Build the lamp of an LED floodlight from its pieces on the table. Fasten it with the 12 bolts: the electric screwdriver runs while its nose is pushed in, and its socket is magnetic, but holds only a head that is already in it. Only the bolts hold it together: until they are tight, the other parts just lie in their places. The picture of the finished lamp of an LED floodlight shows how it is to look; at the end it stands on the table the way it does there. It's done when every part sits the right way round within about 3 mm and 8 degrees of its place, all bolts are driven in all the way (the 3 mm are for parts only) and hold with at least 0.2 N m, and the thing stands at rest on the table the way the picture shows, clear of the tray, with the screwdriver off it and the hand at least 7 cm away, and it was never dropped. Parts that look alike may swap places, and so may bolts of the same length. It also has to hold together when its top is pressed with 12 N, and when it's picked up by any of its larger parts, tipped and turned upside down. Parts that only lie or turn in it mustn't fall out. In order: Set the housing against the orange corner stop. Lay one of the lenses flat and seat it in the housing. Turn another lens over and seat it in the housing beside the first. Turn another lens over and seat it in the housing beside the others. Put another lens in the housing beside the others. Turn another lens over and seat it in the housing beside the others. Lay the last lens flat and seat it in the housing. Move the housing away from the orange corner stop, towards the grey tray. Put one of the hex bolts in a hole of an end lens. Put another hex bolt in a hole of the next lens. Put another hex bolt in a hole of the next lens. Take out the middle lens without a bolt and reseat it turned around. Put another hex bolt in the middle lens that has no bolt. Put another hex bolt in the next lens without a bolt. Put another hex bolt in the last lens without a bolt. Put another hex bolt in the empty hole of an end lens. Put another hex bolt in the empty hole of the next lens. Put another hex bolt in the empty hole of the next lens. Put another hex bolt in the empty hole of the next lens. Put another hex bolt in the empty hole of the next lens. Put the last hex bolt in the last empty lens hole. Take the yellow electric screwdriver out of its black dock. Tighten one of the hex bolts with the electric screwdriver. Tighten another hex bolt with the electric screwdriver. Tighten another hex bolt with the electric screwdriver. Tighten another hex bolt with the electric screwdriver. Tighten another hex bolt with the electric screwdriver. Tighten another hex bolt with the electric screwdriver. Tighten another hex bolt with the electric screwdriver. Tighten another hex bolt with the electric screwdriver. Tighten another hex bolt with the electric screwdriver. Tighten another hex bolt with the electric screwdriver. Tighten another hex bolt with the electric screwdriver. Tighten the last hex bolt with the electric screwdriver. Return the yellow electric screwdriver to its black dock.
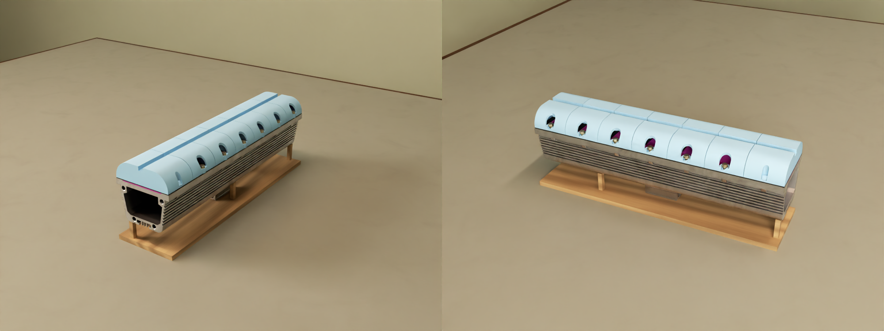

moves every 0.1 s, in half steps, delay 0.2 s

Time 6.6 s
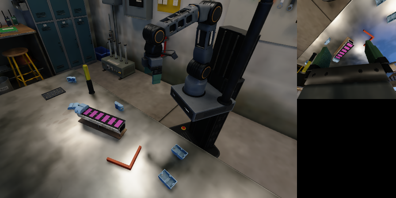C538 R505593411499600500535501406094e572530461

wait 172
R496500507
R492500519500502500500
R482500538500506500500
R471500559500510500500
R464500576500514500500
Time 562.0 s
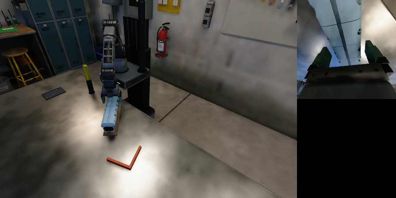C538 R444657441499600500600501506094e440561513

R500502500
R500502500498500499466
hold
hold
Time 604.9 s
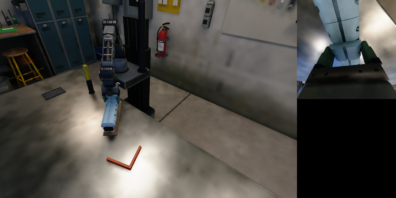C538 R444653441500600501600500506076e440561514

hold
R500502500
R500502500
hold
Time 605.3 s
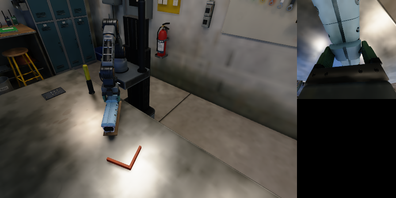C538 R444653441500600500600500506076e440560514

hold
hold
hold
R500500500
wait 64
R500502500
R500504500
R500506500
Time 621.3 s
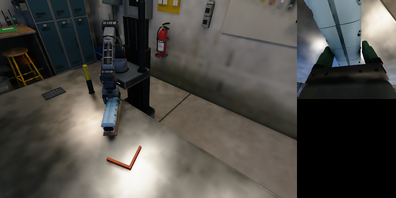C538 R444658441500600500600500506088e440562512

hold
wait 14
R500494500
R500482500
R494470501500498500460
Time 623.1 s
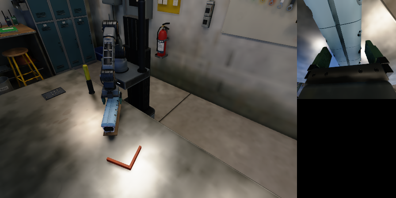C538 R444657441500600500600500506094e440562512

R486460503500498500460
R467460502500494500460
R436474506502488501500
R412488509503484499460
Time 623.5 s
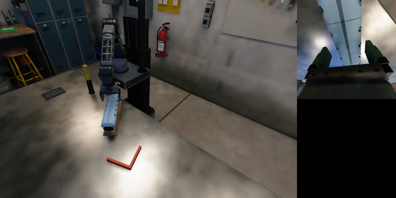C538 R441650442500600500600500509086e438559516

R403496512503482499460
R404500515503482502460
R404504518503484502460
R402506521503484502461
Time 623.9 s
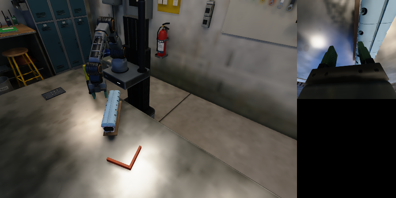C538 R420648444499600502598500521050e430558517

R404508525503484502500
R404510530503484502500
R404512532502484501500
R407512535502484501500
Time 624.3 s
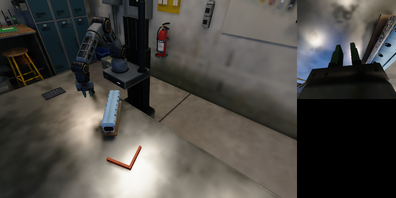C538 R398650450498600505594500534014e422559518

R409514540503484502500
R409516543503486502500
R411518547503486502500
R413520548501484503500
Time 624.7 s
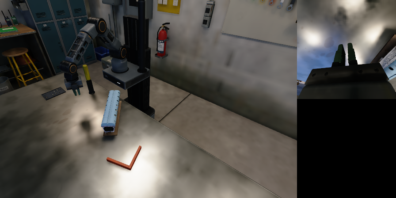C538 R378653459497600507590500544011e413560520

R418520551501484503500
R420520555503486502500
R422522559503486502500
R426524561502484504500
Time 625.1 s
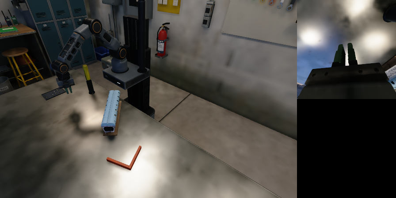C538 R359657470495600508584500555011e405562523

R427526562502484504500
R431532564503484502500
R431536567503482502500
R435538565501484503500
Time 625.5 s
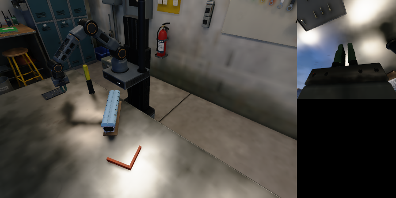C538 R343664484492599509576500565011e397564527

R444538559501486503500
R452534550503486502500
R467524536502490501500
R482514519501494503500
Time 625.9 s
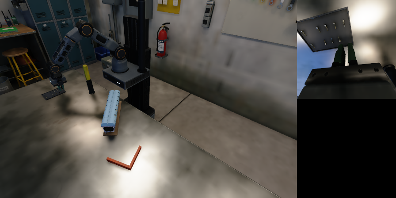C538 R330672497490599509568500573011e388569531

R493504507
R499500502
hold
hold
hold
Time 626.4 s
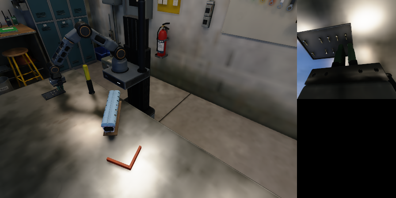C538 R328674500489599509566501575011e387570531

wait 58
R499500502498500496500
R498500503495502489500
R497502505492502483500
R496502507489502476500
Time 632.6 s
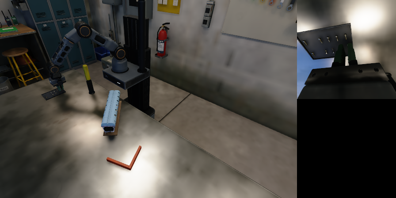C538 R328674500492599508566500575011e386570532

R493502507486502471500
R493500507485504468500
R493500507483504467500
R494498506484502470500
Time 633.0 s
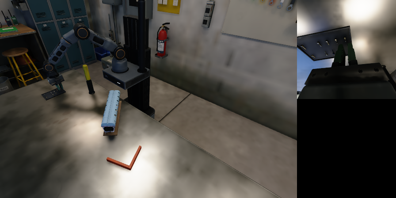C538 R326674502513599498567493574011e380575535

R494500506488502475500
R497502505491502482500
R498504503495500489500
R499508502498500496500
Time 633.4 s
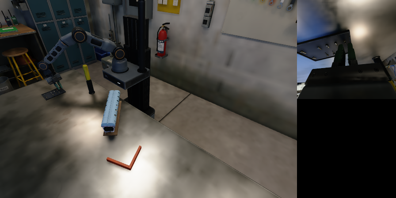C538 R325674503532594488566487574011e374581538

R500510500
R500510500
R500508500
hold
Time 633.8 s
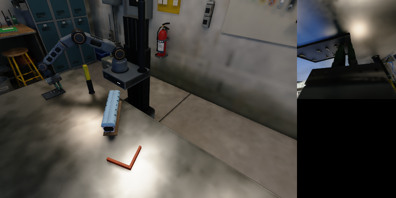C538 R325676503533593487566487574011e373583538

R500502500500500500489
hold
hold
R500502500
hold
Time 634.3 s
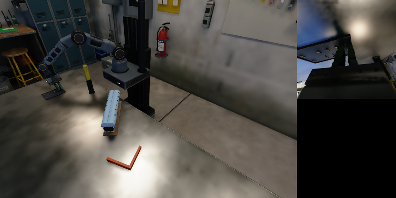C538 R325676503533593487566487574007e373583538

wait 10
R500496500
R503484499
R513468494502498501500
R528456487506494506500
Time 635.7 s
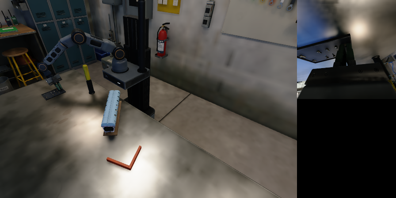C538 R325675503533593487566487574006e374582538

R542444480508490510500
R552434477508488513500
R559430472512488515500
R562432472512488515500
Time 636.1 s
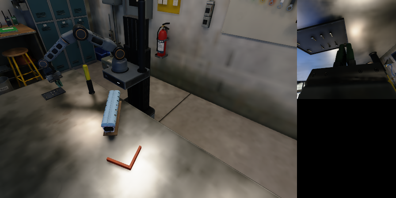C538 R332665500528596492563487577006e384570536

R564436468511486517500
R567442468512484518500
R573446467512484518500
R577450464511484519500
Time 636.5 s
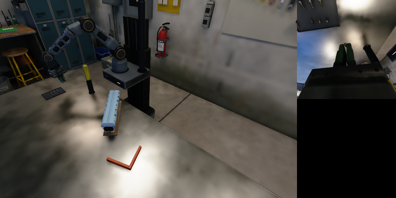C538 R346650493516599503557489582006e399558536

R577454464510484521500
R575460463510484521500
R577464464510484521500
R579466464510484521500
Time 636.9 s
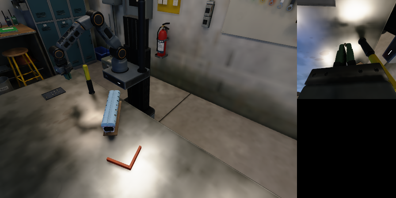C538 R363639486499599512548490587006e414551537

R582470463509484523500
R583474462509484523500
R584480460508482524500
R584484460508482524500
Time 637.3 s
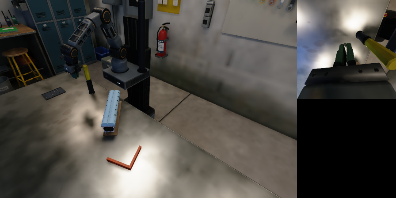C538 R381632477479596518538491592006e425548537

R583490462506484523500
R584496460505484525500
R585500458505482525500
R587504459504482527500
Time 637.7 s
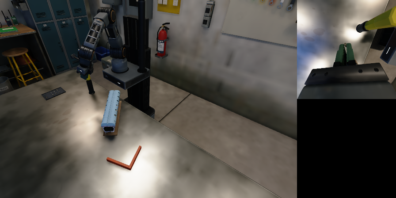C538 R400629468459589519528493596006e433548534

R587510459504484527500
R586514461502484526500
R586520461502484526500
R585526463502484526500
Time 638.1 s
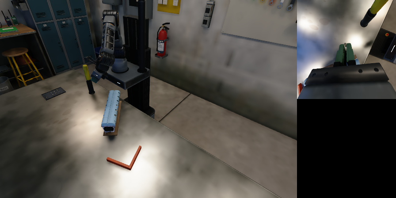C538 R419630459439578515516494598006e442553525

R580532462501484524500
R576538462499484523500
R574548465499484523500
R570556467497486522500
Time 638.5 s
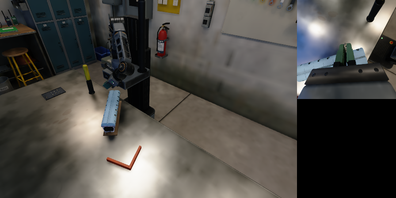C538 R438636451424565507505496600006e454562515

R560556471498488518500
R549550477499490516500
R532542485499492512500
R510534492
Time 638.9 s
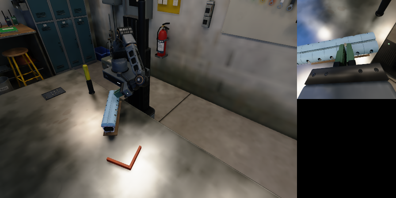C538 R452648444415552498496497600006e465576507

R497520498
R496508499
hold
hold
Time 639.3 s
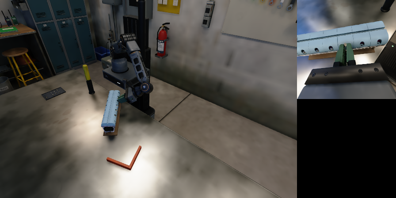C538 R455654442413549496494497600006e467580505

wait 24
R500502500
R500506500
R500510500
R499510502
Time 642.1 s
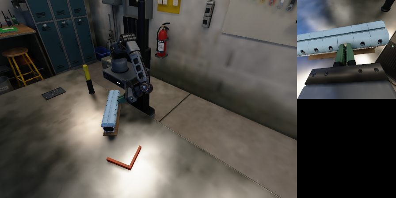C538 R455654442413549496494497600006e467580505

R499510502
R500508500
R498506499
R498506499
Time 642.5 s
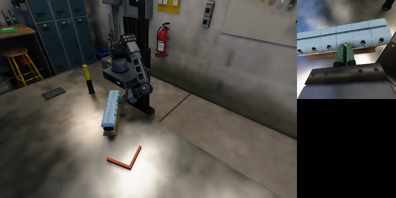C538 R455656442413549496494497600006e467581504

hold
R500502500
hold
hold
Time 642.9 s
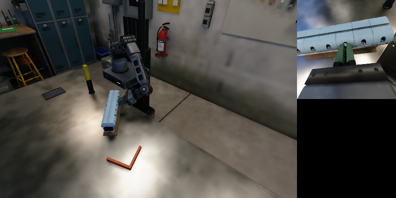C538 R455658442413549496494497600006e467581504

hold
R500500500
hold
hold
R500500500500500500514
R500500500500500500505
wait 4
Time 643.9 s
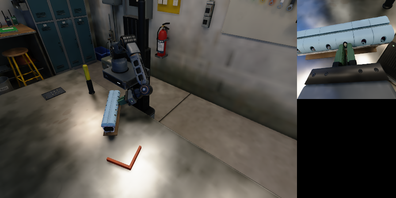C538 R455658442413549496494497600011e468582504

hold
hold
hold
hold
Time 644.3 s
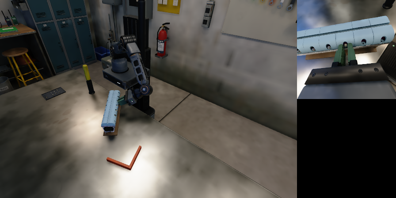C538 R455658442413549496494497600011e468582504

hold
hold
hold
hold
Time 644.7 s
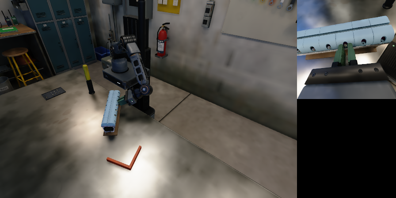C538 R455658442413549496494497600011e468582504

hold
hold
hold
hold
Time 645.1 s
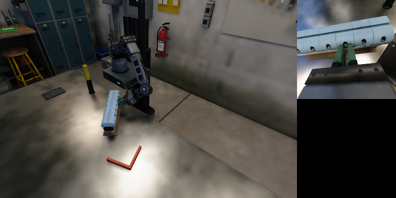C538 R455658442413549496494497600011e468582504

hold
hold
hold
hold
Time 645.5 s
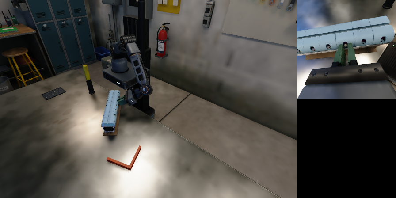C538 R455658442413549496494497600011e468582504

hold
hold
R502496501
R504486501
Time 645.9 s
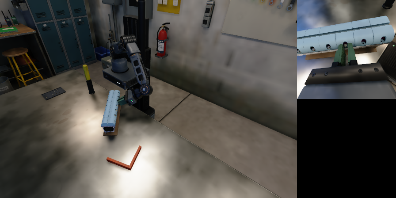C538 R455658442413549496494497600011e468582504

R503474502
R487458506499504497500
R468446508500506493500
R453432509499508490500
